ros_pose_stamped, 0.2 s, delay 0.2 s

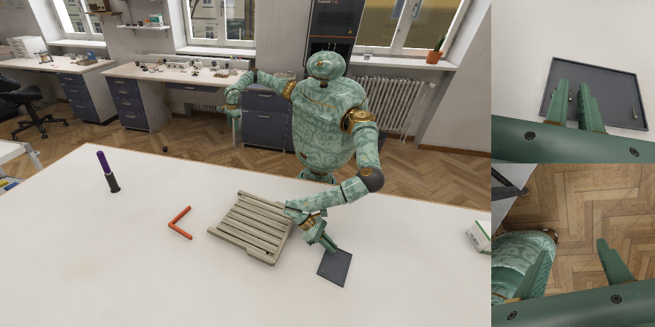R 412 -390 151, 0 0 -100, 17 -98 0, 58. L 424 505 35, -40 75 -53, 88 47 0, 13. Base. Camera 977 821 823, -39 -71 -58, -88 47 0
right_pose: {position: {x: 0.4117, y: -0.3904, z: 0.1509}, orientation: {x: -0.996, y: -0.087, z: 0.000, w: 0.002}}
right_gripper: {position: 0.0576}
left_pose: {position: {x: 0.4242, y: 0.5052, z: 0.0346}, orientation: {x: -0.449, y: -0.750, z: -0.251, w: 0.416}}
left_gripper: {position: 0.0130}
base: {forward: 0.0000, left: 0.0000, turn_left: 0.000}

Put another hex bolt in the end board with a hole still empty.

left_pose: {position: {x: 0.4251, y: 0.5051, z: 0.0262}, orientation: {x: -0.449, y: -0.750, z: -0.251, w: 0.416}}
left_gripper: {position: 0.0101}
